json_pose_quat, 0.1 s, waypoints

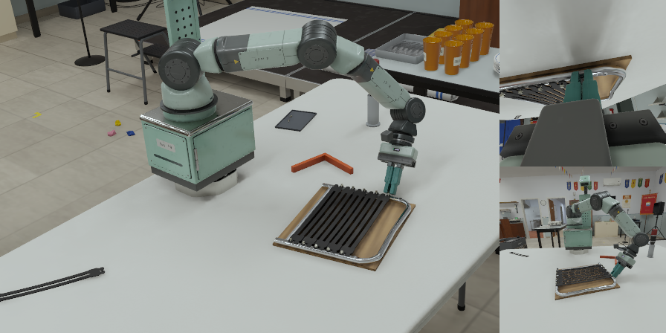R 504 215 33, 13 -58 -80, 98 22 0, 6. Camera 1361 -1194 1006, -62 63 -47, 74 67 -8
{"arm": {"position": [0.504, 0.215, 0.033], "rotation": [0.245, 0.592, 0.742, -0.196], "gripper": 0.006}}

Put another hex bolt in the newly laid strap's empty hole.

{"arm": {"position": [0.504, 0.215, 0.035], "rotation": [0.245, 0.592, 0.742, -0.195], "gripper": 0.004}}
